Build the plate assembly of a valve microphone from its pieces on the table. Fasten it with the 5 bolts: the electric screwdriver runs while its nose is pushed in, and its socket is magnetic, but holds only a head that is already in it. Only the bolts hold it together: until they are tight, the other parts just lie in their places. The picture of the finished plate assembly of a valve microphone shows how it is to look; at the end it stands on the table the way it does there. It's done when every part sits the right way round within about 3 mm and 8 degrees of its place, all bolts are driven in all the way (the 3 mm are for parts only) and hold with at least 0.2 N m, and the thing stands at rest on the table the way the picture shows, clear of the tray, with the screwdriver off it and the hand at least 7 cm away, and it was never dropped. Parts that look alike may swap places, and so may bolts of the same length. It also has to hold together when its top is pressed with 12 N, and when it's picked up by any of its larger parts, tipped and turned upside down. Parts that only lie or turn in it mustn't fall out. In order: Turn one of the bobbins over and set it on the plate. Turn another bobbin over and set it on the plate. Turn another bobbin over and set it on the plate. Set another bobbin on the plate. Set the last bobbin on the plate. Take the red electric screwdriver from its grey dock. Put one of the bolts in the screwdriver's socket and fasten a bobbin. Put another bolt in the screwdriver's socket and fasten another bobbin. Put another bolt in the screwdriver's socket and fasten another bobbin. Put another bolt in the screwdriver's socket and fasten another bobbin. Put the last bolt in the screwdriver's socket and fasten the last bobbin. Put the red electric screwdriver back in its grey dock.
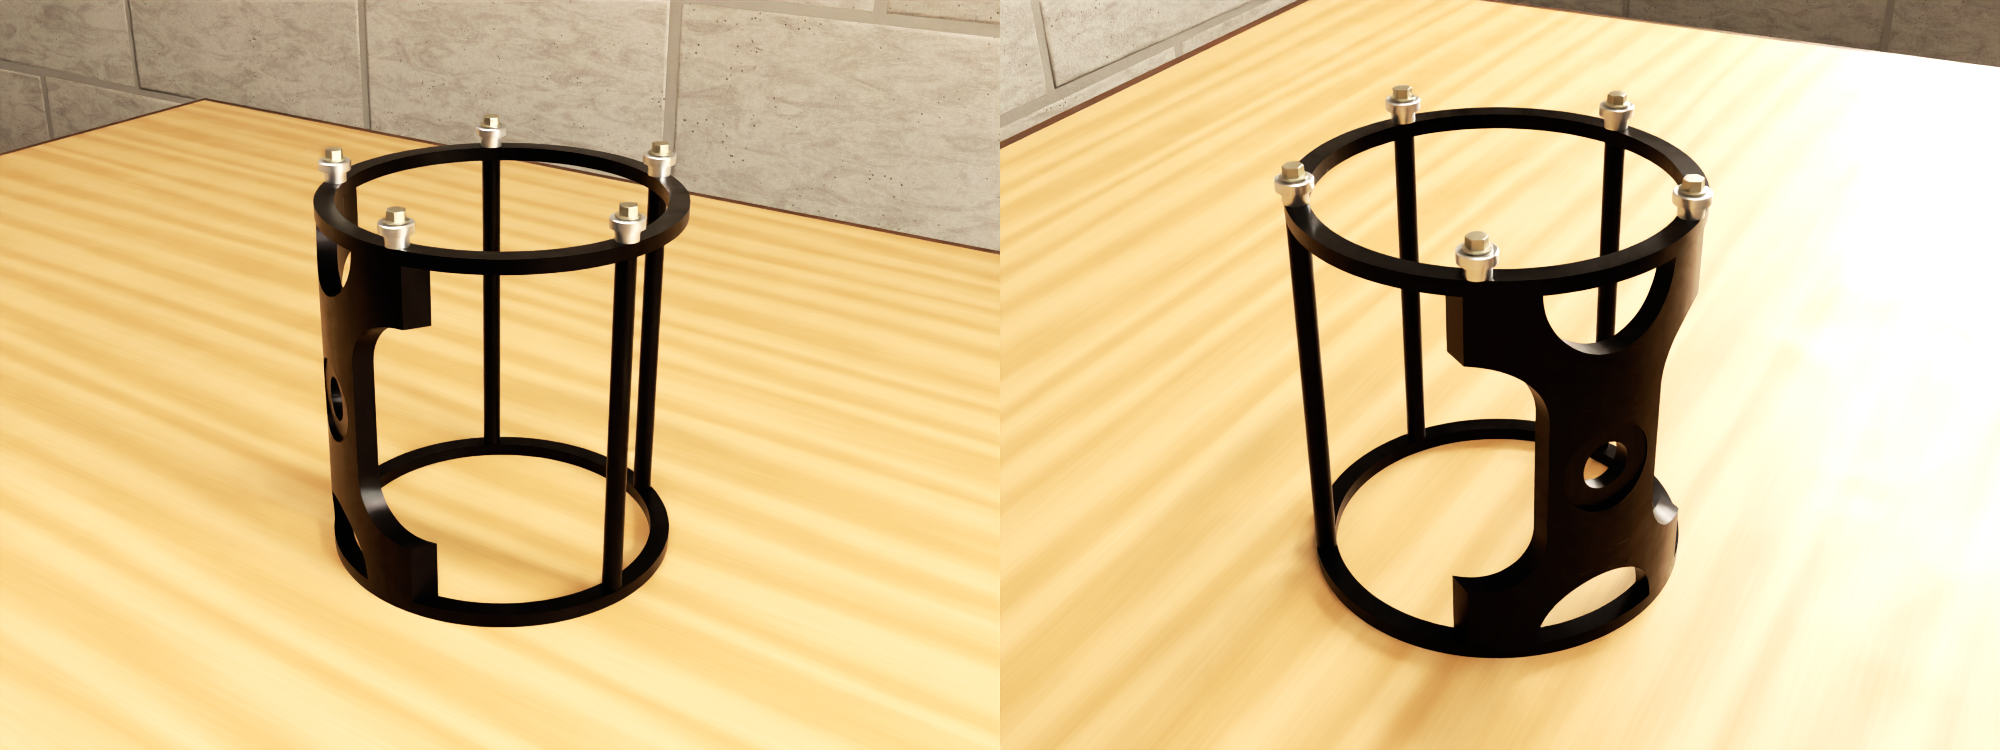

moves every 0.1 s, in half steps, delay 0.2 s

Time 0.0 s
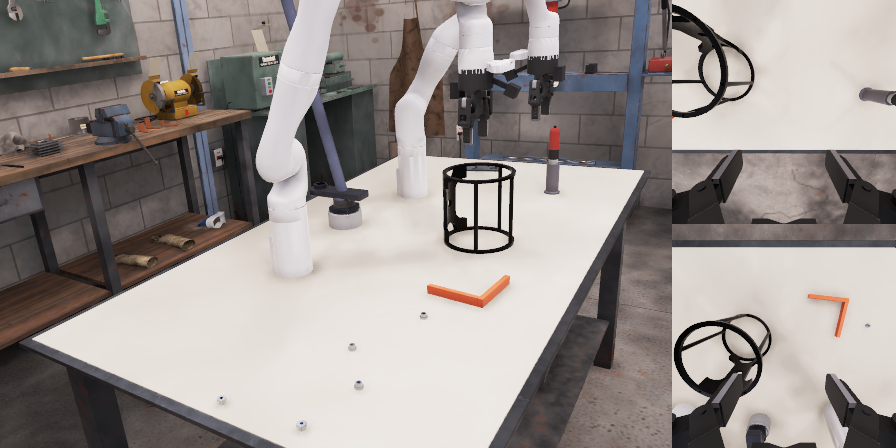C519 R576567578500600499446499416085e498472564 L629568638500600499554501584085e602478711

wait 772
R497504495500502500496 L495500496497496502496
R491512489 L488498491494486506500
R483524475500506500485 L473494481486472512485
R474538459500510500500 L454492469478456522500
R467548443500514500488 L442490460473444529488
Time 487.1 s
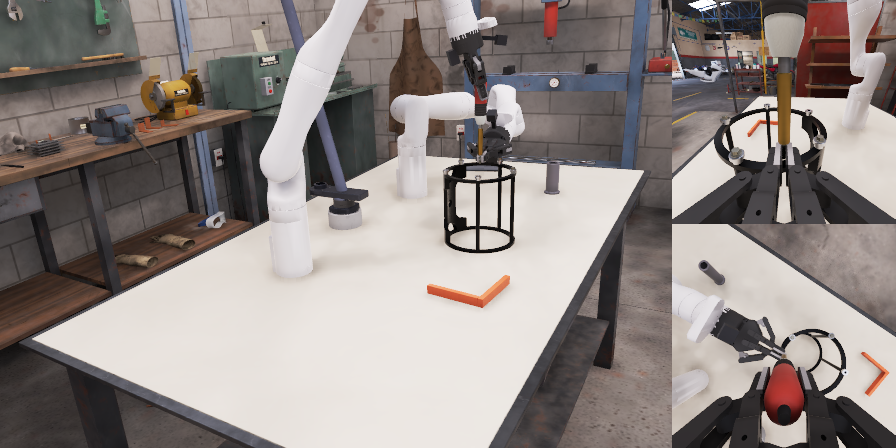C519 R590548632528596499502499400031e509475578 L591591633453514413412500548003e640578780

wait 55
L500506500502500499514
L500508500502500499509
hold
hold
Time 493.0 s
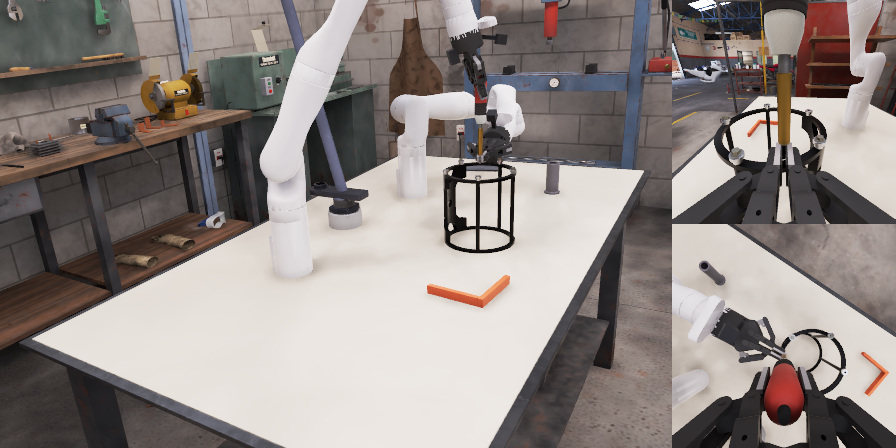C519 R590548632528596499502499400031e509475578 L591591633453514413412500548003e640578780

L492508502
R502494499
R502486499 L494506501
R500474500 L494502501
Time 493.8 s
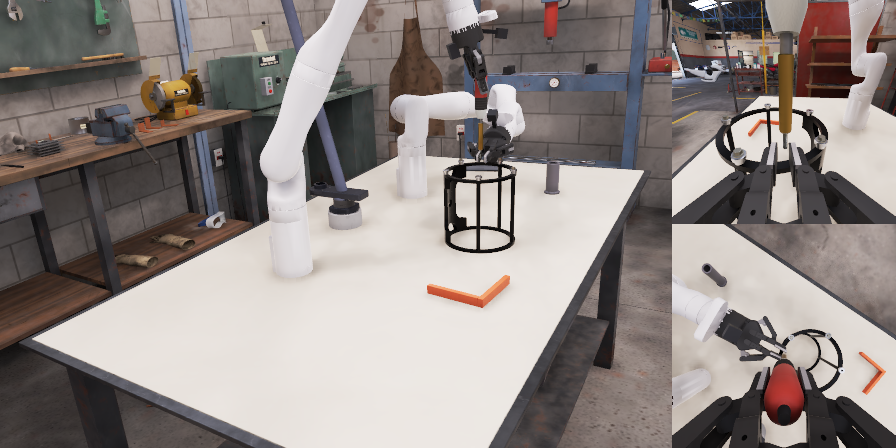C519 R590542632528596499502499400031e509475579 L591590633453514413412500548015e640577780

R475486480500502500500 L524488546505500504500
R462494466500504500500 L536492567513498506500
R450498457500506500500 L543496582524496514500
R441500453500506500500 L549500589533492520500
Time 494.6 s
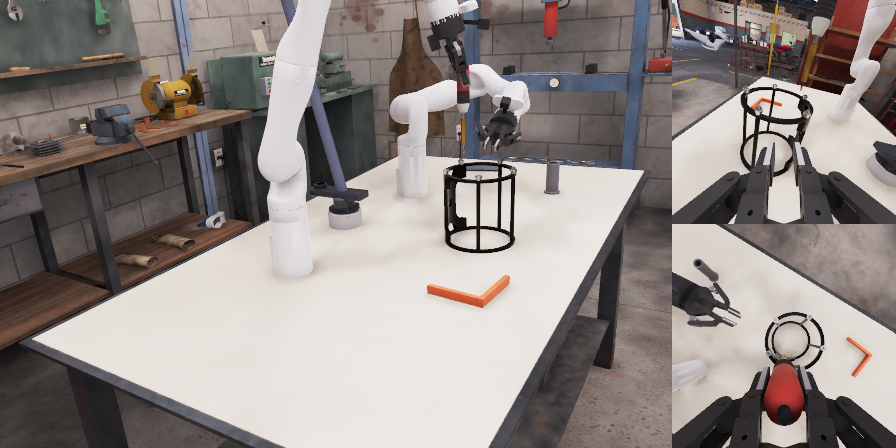C519 R574539619529596498496499400031e483467575 L605589660456531416411473537020e617552803

R466514473498502501500 L541514592546482527494
R481514483 L534514591545480525500
R492510493 L522518591541478523500
R499506498 L510524593541476523505
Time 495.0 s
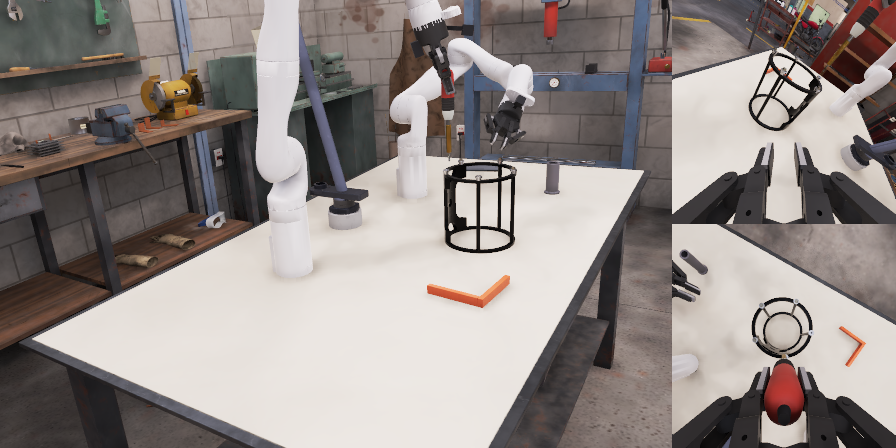C519 R565542612529596497494498400031e471465578 L614592679459549423416447511023e604529805

R500502500500502500500 L503528597542472520500
L501528601542470520500e432422482
L498526605542470520500
L500524604541468518500
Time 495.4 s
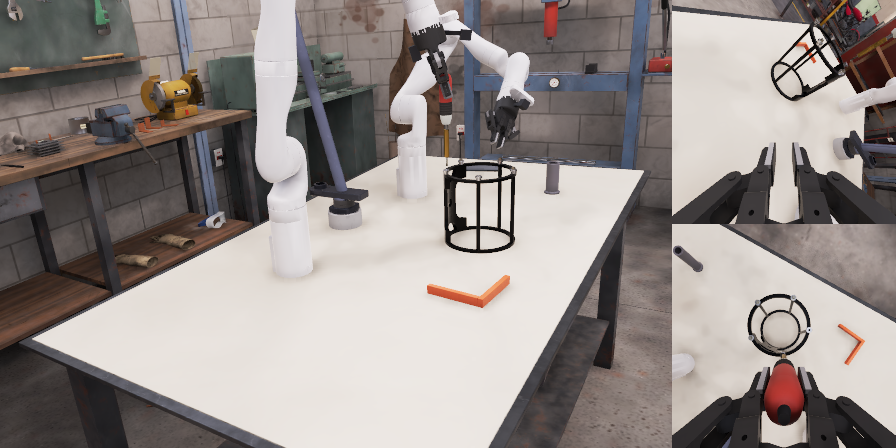C519 R565543611528596497493498400031e471465578 L617597700464564432426436478018e589512802

L499524602540466516500
L500526604539464515500
L503526605539462512500e458448464
L504526604538460510500
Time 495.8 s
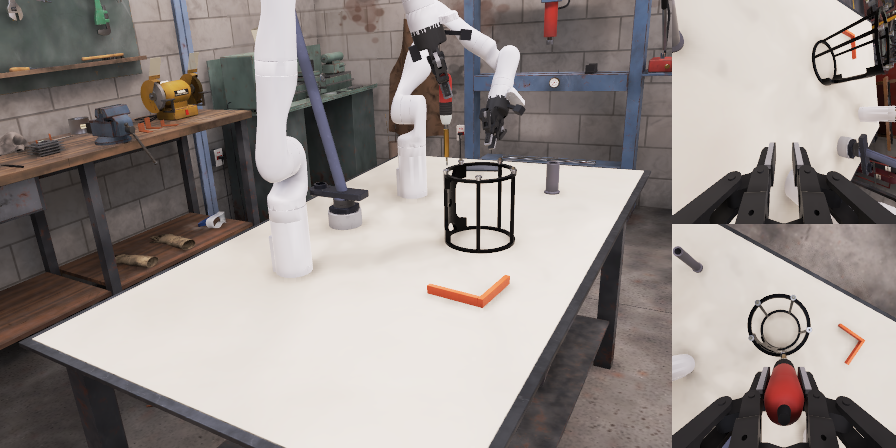C519 R565543612529596497493498400031e471465578 L616602722470577444445438444018e577498795

L502526603536460510500
L500526604535458508500
L502524603535458505500
L502524603534458503500
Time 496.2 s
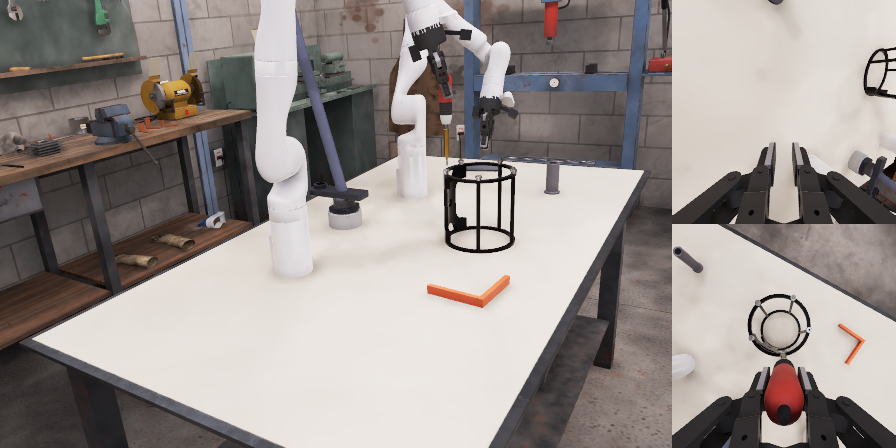C519 R565543612529596497493499400031e471465578 L617608745478588458471453416018e570490788

L500526604533456502500e485478474
L499526602532454500500
L501524601529454497500
L501522601528454496500
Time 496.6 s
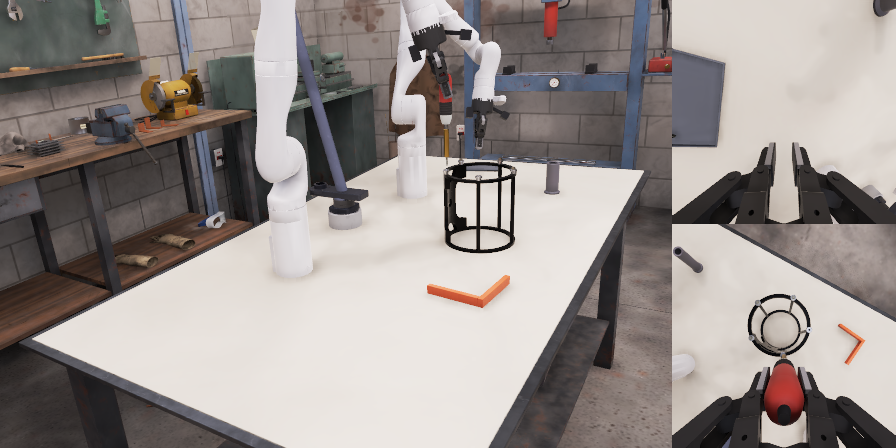C519 R565543612529596497493499400031e471465578 L617614768486596475503475403018e567485782

L497524603529454495500
L497526592526458492500
L497530578521466492500
L498534552515476494500
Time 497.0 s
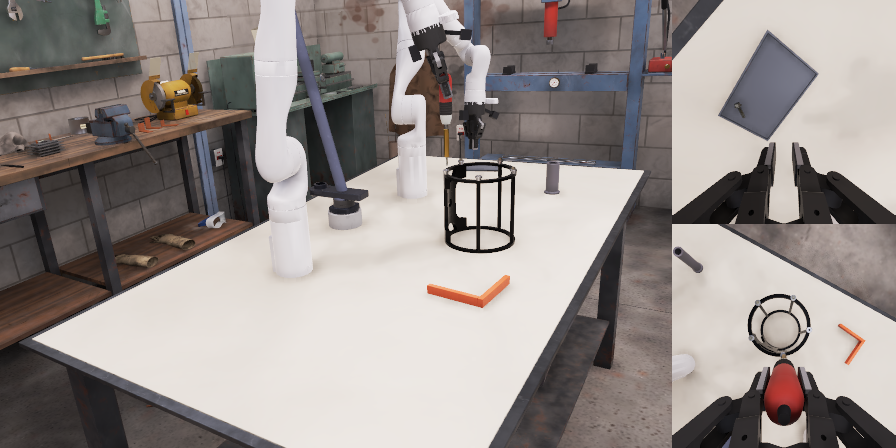C519 R565543612529596497493499400031e471465578 L616619790495599491536494407018e567483779

L501538525510488497500e513514515
L501534506503496498500
L502524499
L501514497
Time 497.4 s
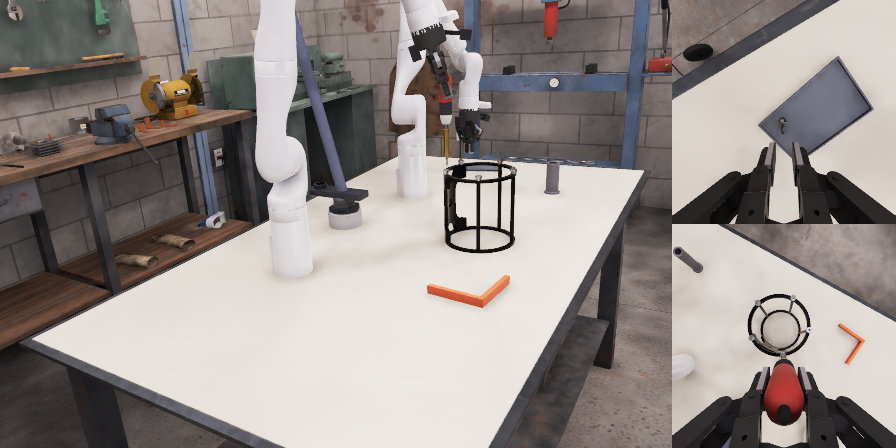C519 R565543612529596497493499400031e471465578 L615626800499600499550500413018e569486782

hold
hold
L502500499
hold
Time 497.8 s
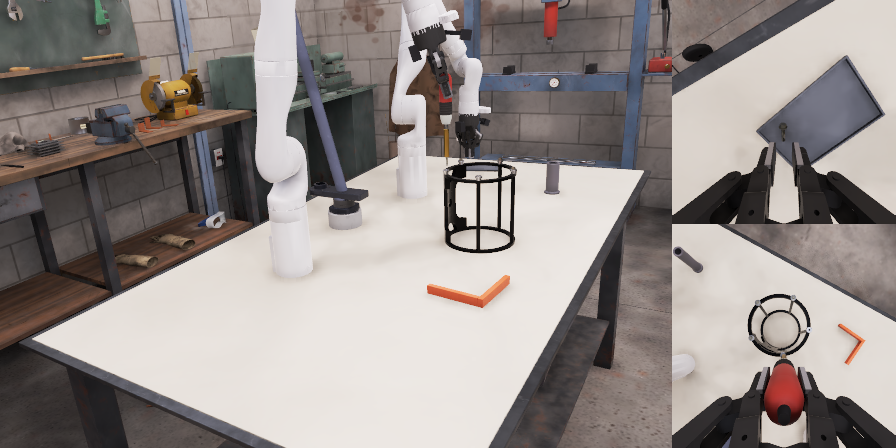C519 R565543612529596497493498400031e471465578 L615629799499600499550500413018e570486783

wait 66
R498500501
R498504501
R498506501
R499506503
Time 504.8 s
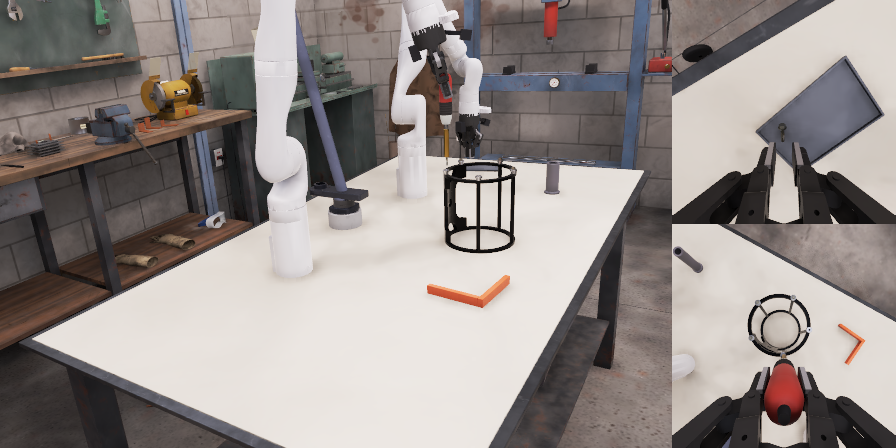C519 R565543612528596497493498400031e471465578 L616629799500600499550500413018e570486783

R499506503
R498506501
R498506501
R498504501
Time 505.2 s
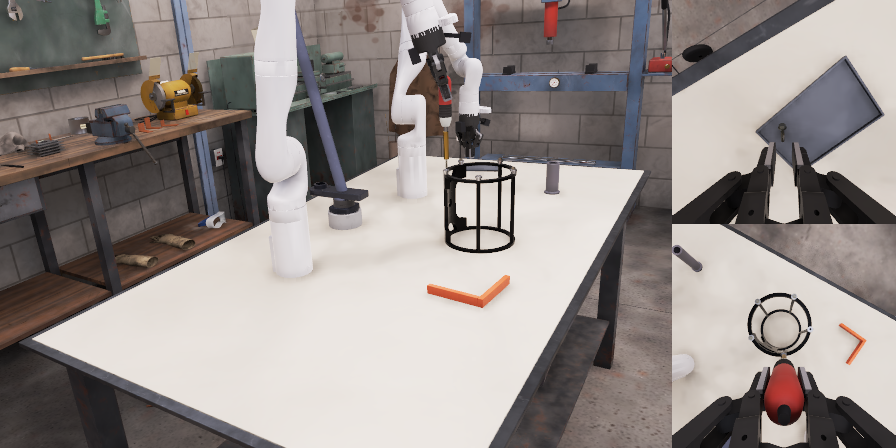C519 R564545612529596496493498400031e471465578 L616629799500600499550500413018e570486783

R498504501
R498506501
R498506501
R498506501
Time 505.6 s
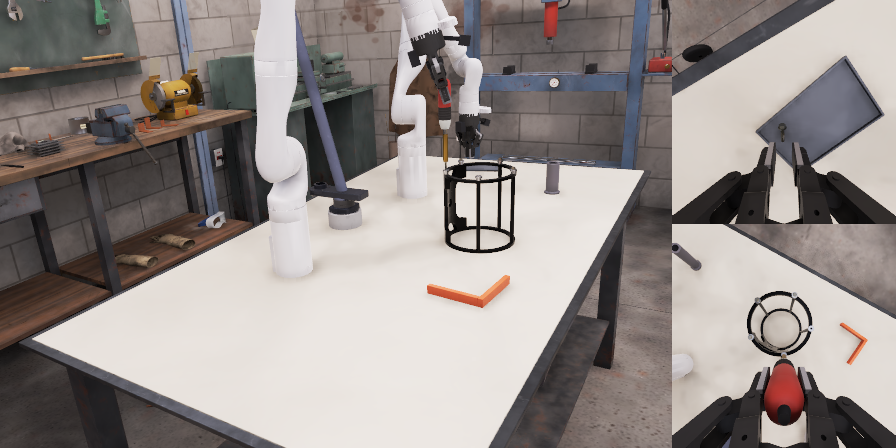C519 R564547612529596496493498400031e470465578 L616629799500600499550500413018e570486783

R498506501
R498506501
R498504501
hold
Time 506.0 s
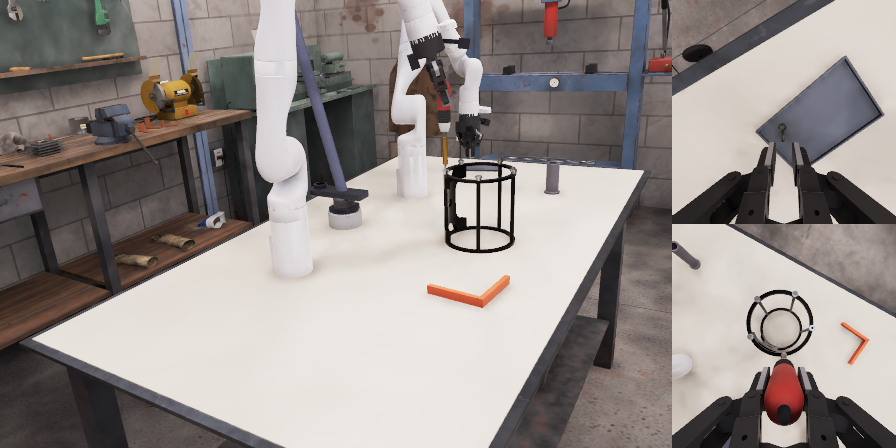C519 R564548612529596496493498400031e470465578 L616629799500600499550500413018e570486783

hold
hold
hold
hold
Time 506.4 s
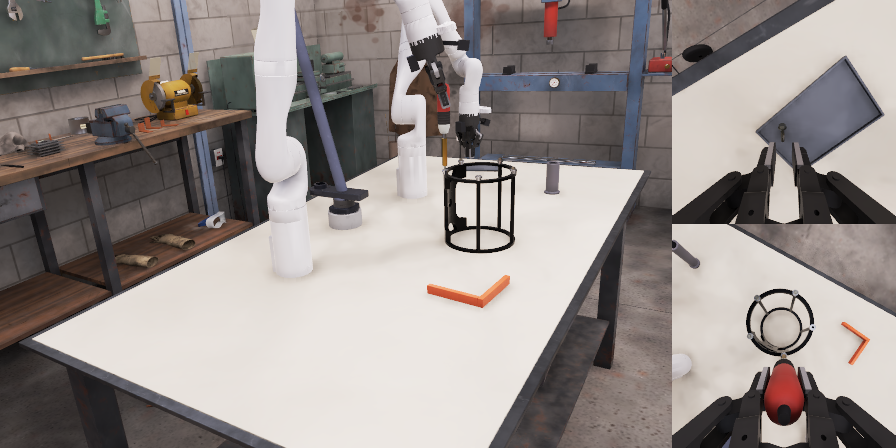C519 R564549613529596496493498400031e470465578 L616629799500600499550500413018e570486783

hold
hold
hold
hold
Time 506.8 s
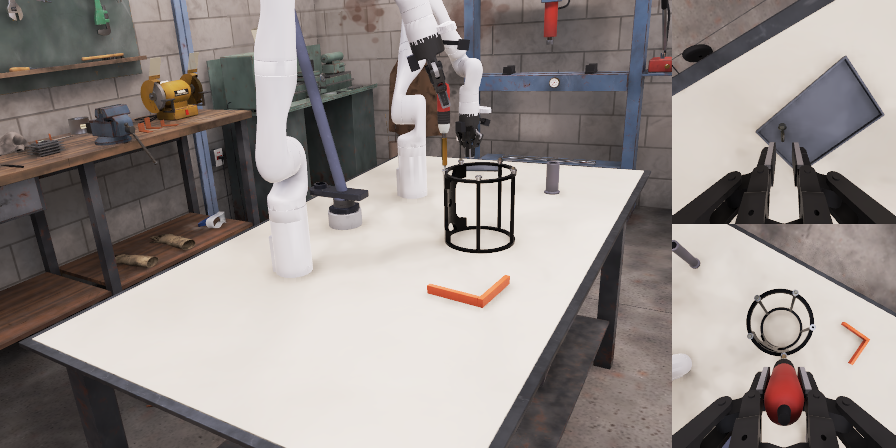C519 R564549613528596497493499400031e470465578 L616629799500600499550500413018e570486783

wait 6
R502498499
R503496498
hold
R503496498
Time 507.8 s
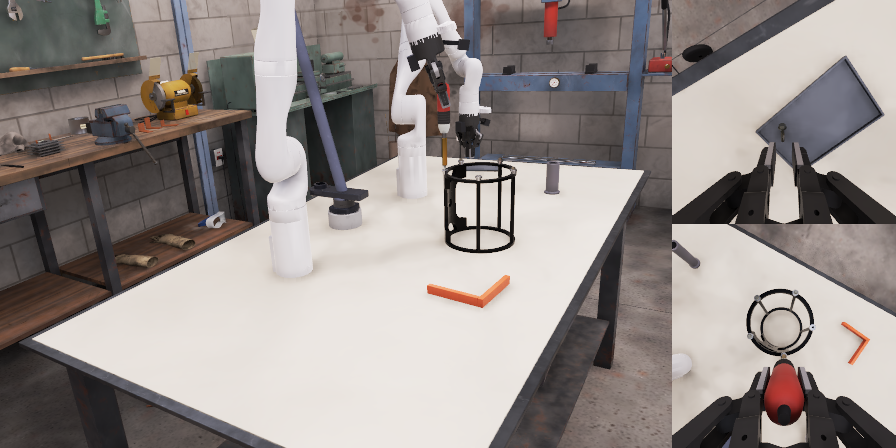C519 R564549612528596497493498400031e471465578 L616629799500600499550500413018e570486783

R502496499
hold
hold
hold
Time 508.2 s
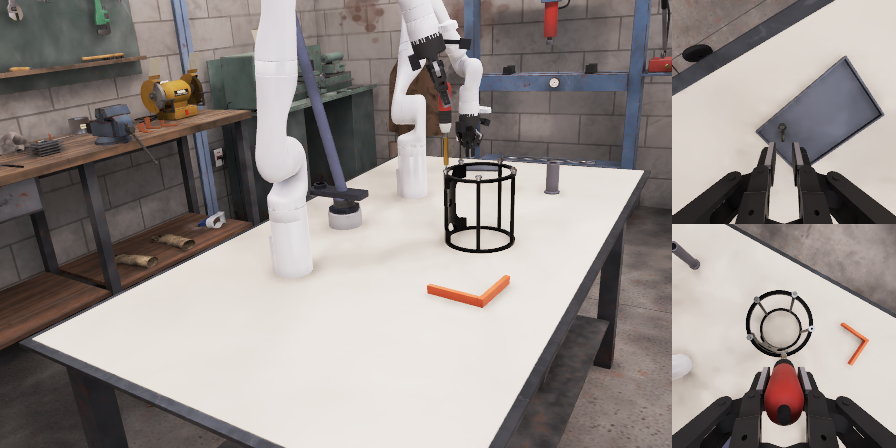C519 R564548612529596497493499400031e471465578 L616629799500600499550500413018e570486783

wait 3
R500500500
R500502500
R500506500
R500506500
R498506501
R498506501
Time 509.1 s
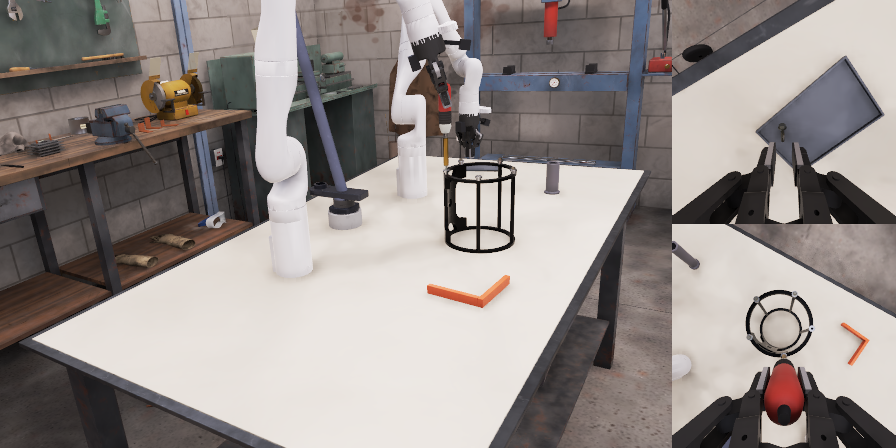C519 R564549612528596496493498400031e471465578 L616629799500600499550500413018e570486783

R500506500
R500506500
hold
hold
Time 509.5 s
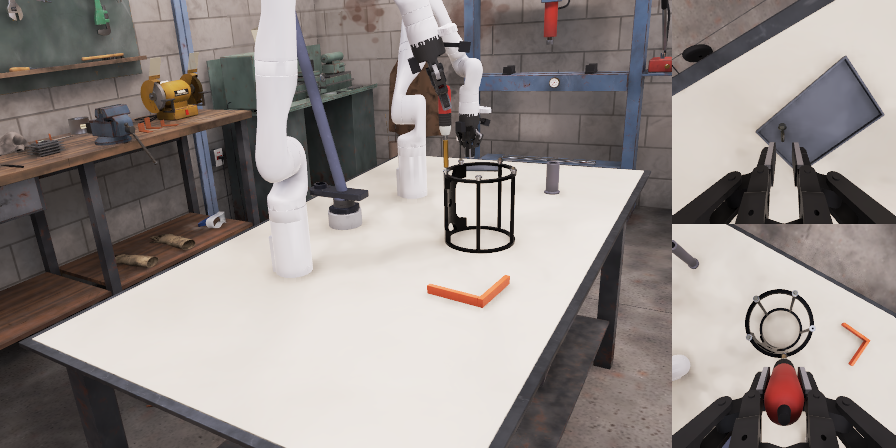C519 R564550612529596496493498400031e471465578 L616629799500600499550500413018e570486783

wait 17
R500508500
R500512500
R499512498
R499512498
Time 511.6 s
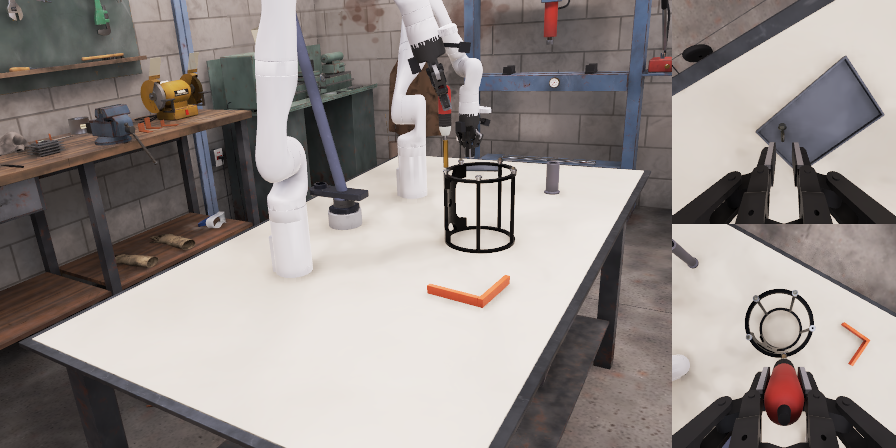C519 R564550612529596496493498400031e471465577 L616629799500600499550500413018e570486783

R499512498
R500512500
R500512500
hold
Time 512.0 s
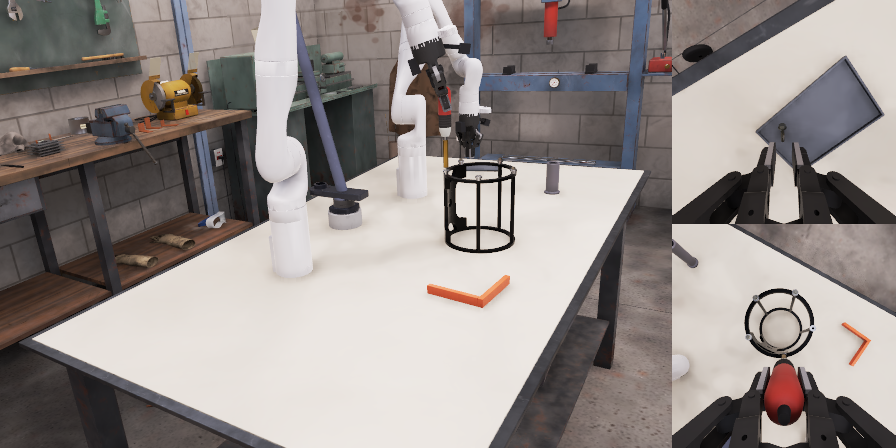C519 R564551612529596496493498400031e471465578 L616629799500600499550500413018e570486783

hold
hold
Re497500506
R499512498
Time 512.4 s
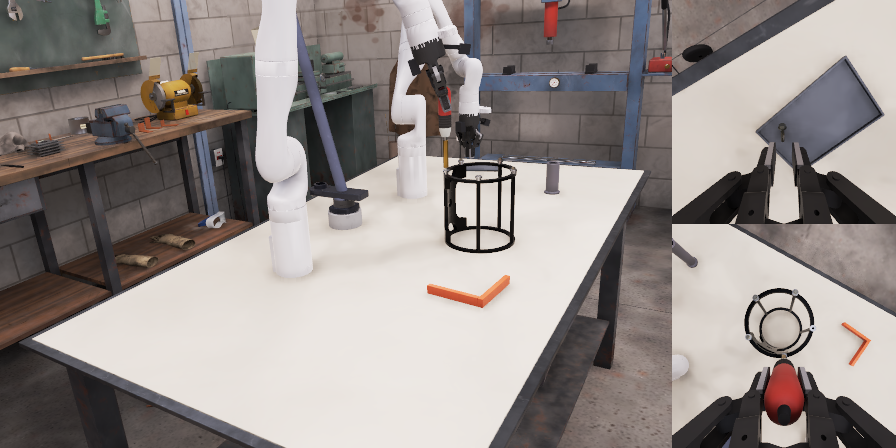C519 R564551612529596496493498400031e471465577 L616629799500600499550500413018e570486783

R499514498
hold
hold
R500514500
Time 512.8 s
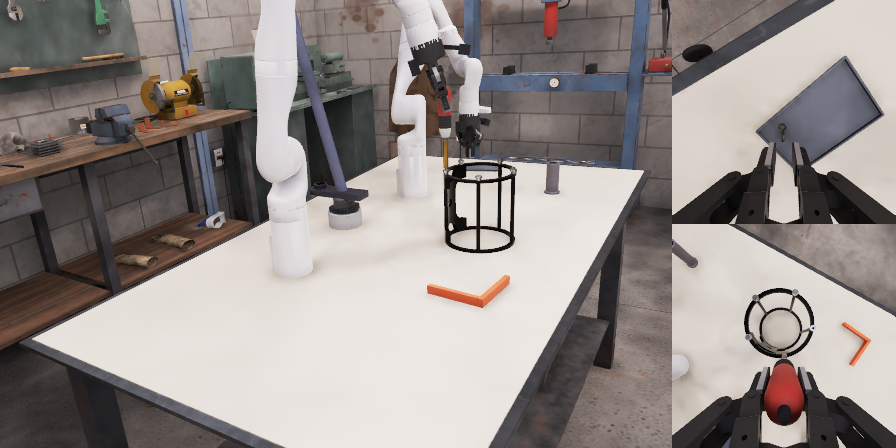C519 R564551612529596496493498400031e471465578 L616629799500600499550500413018e570486783

hold
hold
R499514498
hold
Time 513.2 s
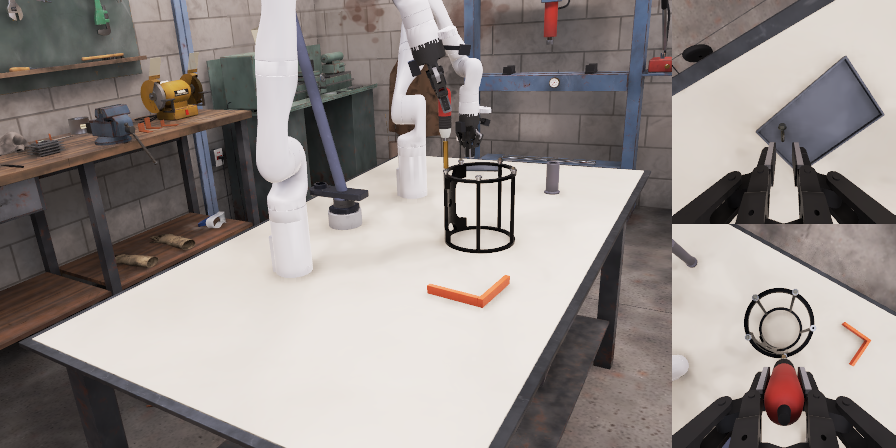C519 R564552612529596496493498400031e471465578 L616629799500600499550500413018e570486783

R499514498
hold
hold
R500514500
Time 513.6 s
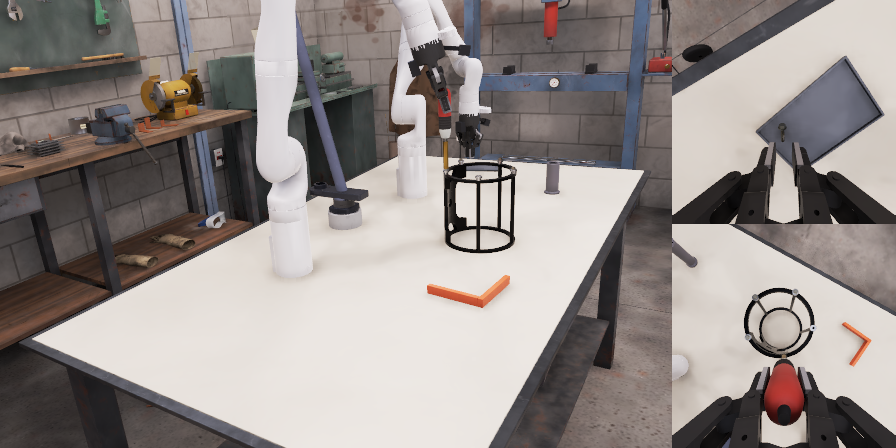C519 R564552612529596496493498400031e471465578 L616629799500600499550500413018e570486783

hold
R500514500
R499514498
R499514498
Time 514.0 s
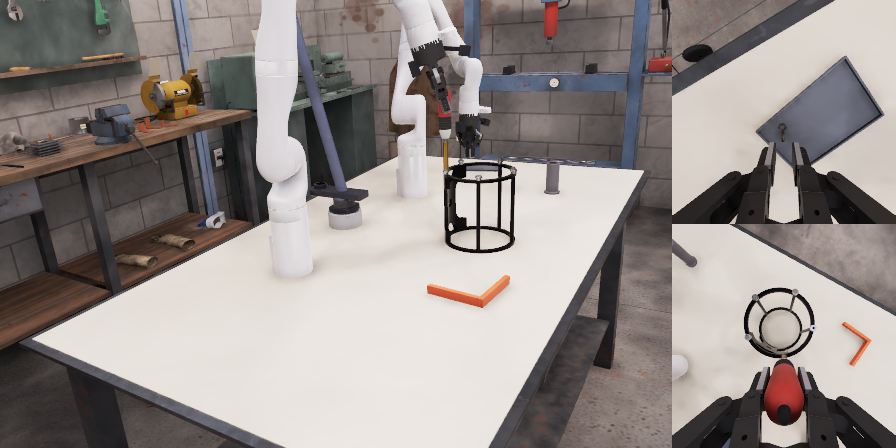C519 R564552612529596496493498400031e471465578 L616629799500600499550500413018e570486783

R499514498
hold
R500514500
L500500500500500500491
